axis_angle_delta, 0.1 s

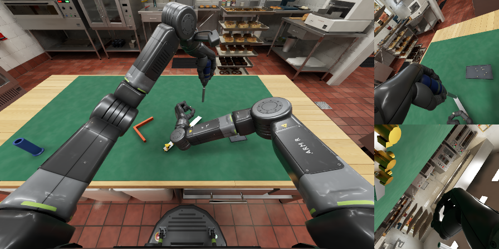R 596 -23 162, 77 -64 -3, 64 77 0, 0, tips 18 41 106, 19 53 107, 6 45 66, -10 42 59, -22 41 53. L 582 -72 329, 1 -4 -100, -71 71 -4, 21, tips 21 -29 124, 24 -66 125, 6 -64 125, -10 -44 56, -21 -42 51. Base. Head 0 46. Camera 106 0 591, 65 0 -76, 0 -100 0

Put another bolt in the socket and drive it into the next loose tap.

right position: 0.0 0.0 0.0; thumb: 0.0 0.2 -0.1; index: 0.0 -0.2 -0.1; middle: 0.0 0.0 0.0; ring: 0.0 0.0 0.0; little: 0.1 0.0 -0.1
left position: 0.0 0.0 0.1; gripper: 0.6; thumb: 0.0 -3.2 -1.3; index: -0.2 1.4 -0.4; middle: -0.1 1.7 -0.9; ring: 0.0 0.0 0.0; little: 0.0 0.0 0.0
base: 0.0 0.0 0.0
